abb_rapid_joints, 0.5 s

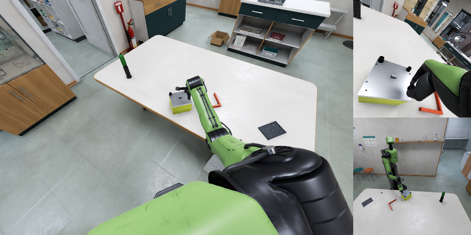R joints 27 16 80 -74 24, 623 -320 890, -1 0 -100, 89 -46 -1, 4, tips 15 34 124, 15 63 125, 6 45 63, -10 43 55. Torso joints 762. Base. Head -22 56. Camera 116 -27 1505, 52 -21 -83, -38 -93 0
MoveAbsJ [27.2,16.0,79.9,-73.8,24.0], vmax, fine, tool0;
g_MoveTo 4.4;
Set_thumb [15.1,34.4,124.0];
Set_index [15.3,62.6,124.8];
Set_middle [6.1,45.0,62.7];
Set_ring [-10.0,42.8,55.4];
Set_torso [762.1];
Set_base [0.0,0.0,0.0];
Set_head [-22.1,56.0];

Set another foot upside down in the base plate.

MoveAbsJ [26.8,7.0,84.2,-74.9,10.2], vmax, fine, tool0;
g_MoveTo 0.0;
Set_thumb [16.0,40.8,122.4];
Set_index [16.3,55.6,122.8];
Set_middle [6.0,45.1,62.6];
Set_ring [-10.0,42.5,55.6];
Set_head [-22.0,55.8];
